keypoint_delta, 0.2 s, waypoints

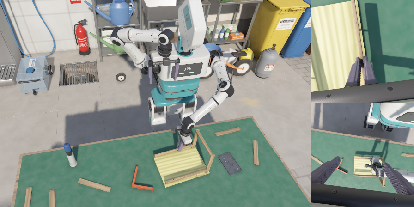R 77 841 1027, 0 100 0, 97 0 24, 128. L 218 1350 923, -11 99 -4, -33 0 94, 9. Base. Camera 1395, 3 71 71, 100 -4 0

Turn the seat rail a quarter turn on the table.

R500500500 L527501501507500501490500515 B500500500
